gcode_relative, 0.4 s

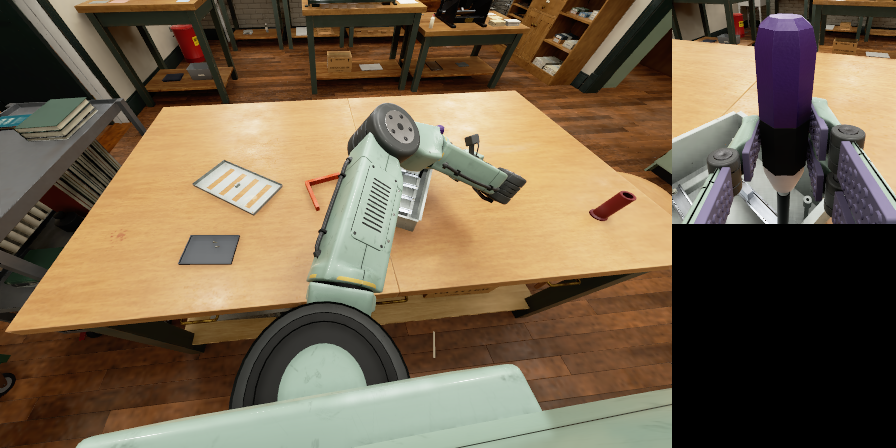R 794 -401 899, 95 25 -21, 25 -97 0, 30. Base. Head -8 54. Camera 228 -10 1334, 58 -8 -81, -14 -99 0

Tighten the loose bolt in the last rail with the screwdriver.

G91 G1 X-0.6 Y0.4 Z3.2 A0.1 B-0.1 C0.2 S0.0
